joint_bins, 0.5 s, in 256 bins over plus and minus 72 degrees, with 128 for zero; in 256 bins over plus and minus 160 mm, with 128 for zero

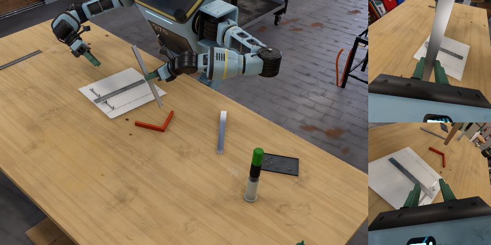R joints 87 44 -53 103 115 -71 -97, 476 -89 922, -19 82 -55, 64 52 56, 47. L joints 121 83 -90 131 -60 40 -46, 427 208 973, 28 -78 -56, -96 -24 -14, 24. Torso joints 356. Base. Camera 1495 1372 2036, -57 -52 -64, -69 73 3

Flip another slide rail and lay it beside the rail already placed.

111 126 144 120 150 142 123 109 106 96 142 111 163 108 71 2 128 128 128 128
